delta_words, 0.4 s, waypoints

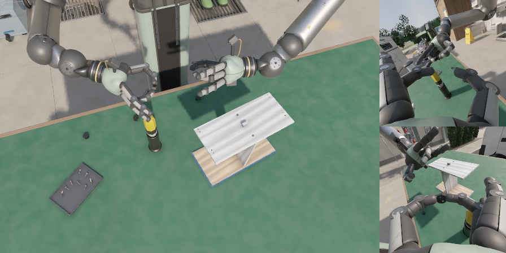R -86 616 468, 95 25 -16, -20 14 -97, 15, tips 0 -20 129, 23 84 142, 0 13 131, -23 85 142. L 18 593 514, -99 1 -12, -10 48 87, 35, tips 0 30 131, 23 -100 132, 0 -23 129, -23 -102 130. Base. Camera 1634, 2 87 49, 100 -2 0

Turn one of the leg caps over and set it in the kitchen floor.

R right 52 up 21 away 36 tipaway 17 ccw 10 tipright 14 close 14t500503498i500504498m500495498r500502499 L right 0 open 1t500498498i500496496m500497501r500499500 B500500500
